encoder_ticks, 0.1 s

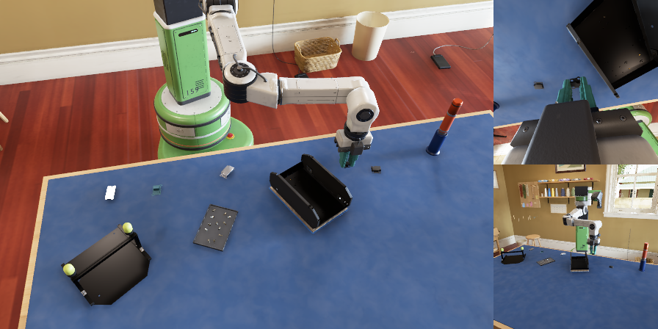R joints 24 80 -89 85 80 -90 82, 930 119 893, 0 0 -100, -37 -93 0, 19. Torso joints 381. Base. Camera 1489 -558 1819, -57 33 -75, 49 87 0
2326,2962,1039,3014,2962,1021,2982,19,381,0,0,2048

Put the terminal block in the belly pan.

2354,2986,1026,2964,2988,1037,2763,0,376,0,0,2048
